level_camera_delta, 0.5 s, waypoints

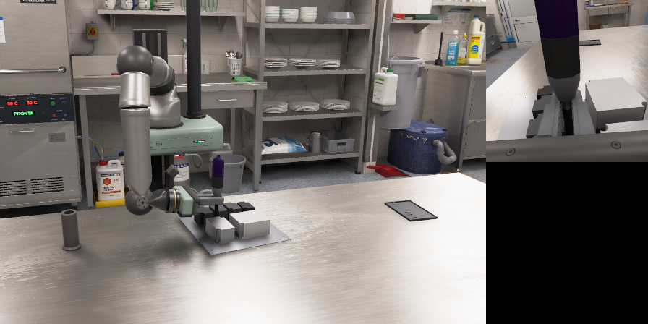R -62 508 1319, 91 12 39, 39 0 -92, 10. Base. Camera 595, 0 29 96, 100 -2 0

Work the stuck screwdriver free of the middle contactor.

R499497500500500499490 B500500500
